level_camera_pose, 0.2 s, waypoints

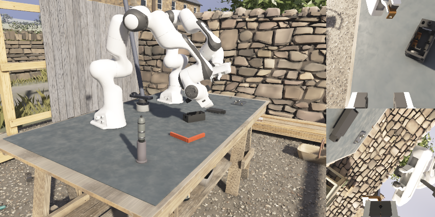R 252 296 1465, 38 19 91, -50 -78 37, 0. L 347 238 1613, -17 65 -74, -81 34 48, 26. Camera 490, 0 27 96, 100 -2 0
R563574616538519591450422537000 L587560653483565426419534548026

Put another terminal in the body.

R560580621524555580424459551002 L597562675483576437442544569040
